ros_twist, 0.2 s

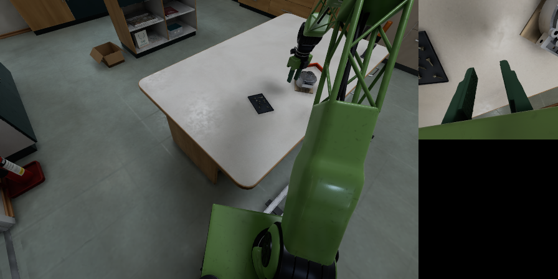R 917 -106 107, -5 -4 -100, 58 -82 1, 37. Base. Head 10 55. Camera 11 207 724, 57 10 -82, 17 -98 0

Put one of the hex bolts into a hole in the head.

twist: {linear: {x: -0.163, y: 0.144, z: -0.078}, angular: {x: 0.08, y: -0.09, z: -0.40}}
gripper: {position: 0.034}
cmd_vel: {linear: {x: 0.000, y: 0.000}, angular: {z: 0.00}}
head: {pan: 0.00, tilt: 0.00}
